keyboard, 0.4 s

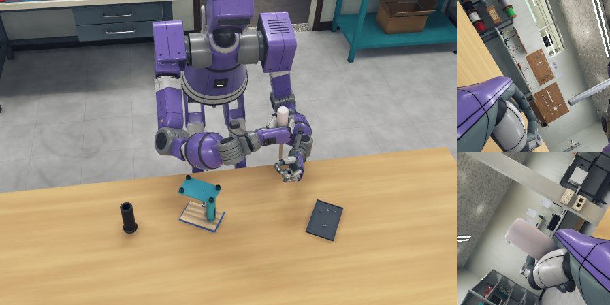R 210 973 1113, 45 -16 88, 89 -5 -46, 0, tips 35 62 104, 20 36 70, 5 36 69, -9 32 64. L 192 1204 1071, -86 -19 -48, -49 5 87, 0, tips 18 -40 106, 19 -53 107, 7 -45 62, -10 -43 56. Base. Camera 1362, 2 72 69, 100 -3 0

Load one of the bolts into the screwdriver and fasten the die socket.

R> middle 1 -1 0 L> d1 r17 w4 i5 e20 l1
